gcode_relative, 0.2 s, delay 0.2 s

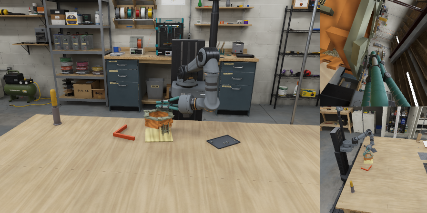R 407 -159 158, -33 -93 -16, 77 -37 51, 9. Base. Camera 1678 -31 595, -94 -9 -33, -10 100 0

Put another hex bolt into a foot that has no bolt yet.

G91 G1 X0.4 Y0.1 Z-0.5 A0.0 B0.0 C0.0 S4.7
